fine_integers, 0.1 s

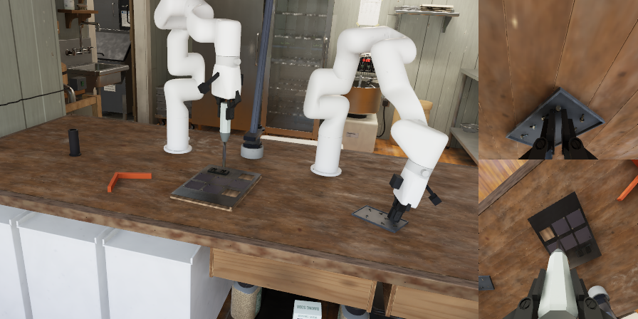R 412 -4 291, 0 1 -100, -55 -84 -1, 34. L 424 571 31, 5 -24 -97, 98 21 0, 8. Camera 1652 373 604, -91 -24 -35, -27 96 5
41188,-395,29145,-30032,8951,-25,3362,42372,57131,3084,18447,22904,-2269,799

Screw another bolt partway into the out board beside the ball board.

41191,-396,29271,-30027,8952,-33,0,42371,57129,2886,18451,22897,-2265,298
